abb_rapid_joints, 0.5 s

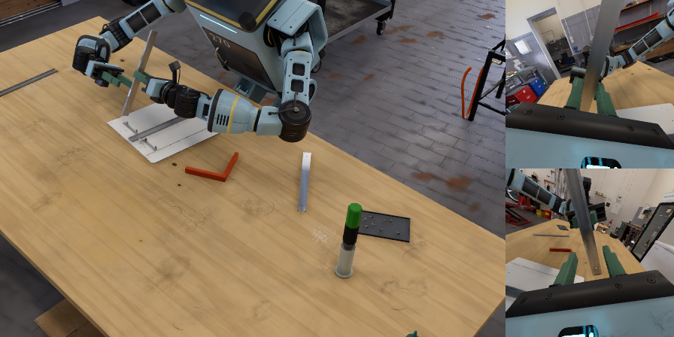R joints 75 36 -42 96 131 -53 -98, 532 -52 975, -1 100 0, 87 1 50, 47. L joints 96 43 -69 104 -29 34 -105, 507 10 1020, -1 -100 0, -87 1 -50, 24. Torso joints 356. Base. Camera 1495 1372 2036, -57 -52 -64, -69 73 3
T_ROB_R: MoveAbsJ [75.1,35.8,-42.4,96.1,131.2,-52.9,-98.3], vmax, fine, tool0;
T_ROB_R: g_MoveTo 47.2;
T_ROB_L: MoveAbsJ [95.8,42.7,-68.5,104.3,-29.4,34.1,-105.0], vmax, fine, tool0;
T_ROB_L: g_MoveTo 24.3;
Set_torso [356.1];
Set_base [0.0,0.0,0.0];

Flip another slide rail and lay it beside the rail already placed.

T_ROB_R: MoveAbsJ [75.4,35.0,-42.9,96.2,130.3,-52.1,-97.8], vmax, fine, tool0;
T_ROB_L: MoveAbsJ [95.8,42.8,-68.5,104.4,-29.4,34.0,-104.9], vmax, fine, tool0;
T_ROB_L: g_MoveTo 1.0;
